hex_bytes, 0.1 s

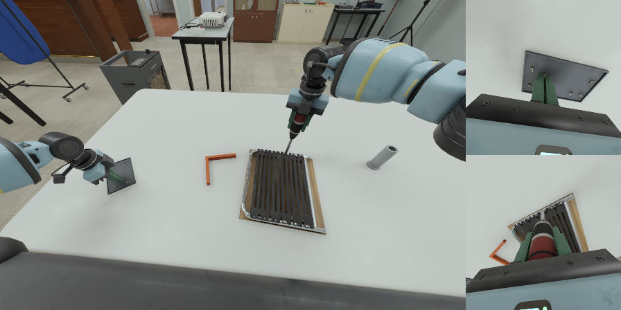R 229 358 439, -2 100 -3, 91 0 -41, 37. L -440 515 315, 15 98 9, -52 0 86, 2. Base. Head 5 50. Camera 531, 0 76 65, 100 0 0

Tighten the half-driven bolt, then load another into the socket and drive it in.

7FE8017F1800800800C59800800800800800800FFF800800800800800
